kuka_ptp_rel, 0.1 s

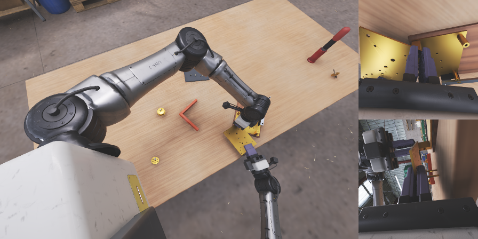R joints 37 22 -67 68 -21 41 -29, 533 11 39, 17 98 1, 0 1 -100, 3. L joints 80 25 -109 83 83 -66 -9, 557 126 58, 0 0 -100, 94 35 0, 6. Torso joints 339. Base. Head 62 68. Camera 187 50 702, 17 33 -93, 88 -47 0

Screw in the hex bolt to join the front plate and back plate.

R: PTP_REL {A1 -0.05, A2 -0.08, A3 0.03, A4 -0.18, A5 0.00, A6 0.11, A7 -0.09}
R: GRIP(0.3)
L: PTP_REL {A1 0.04, A2 -0.09, A3 -0.23, A4 -0.06, A5 0.03, A6 0.19, A7 -12.46}
L: GRIP(6.2)
SET_torso({t1 0.9})
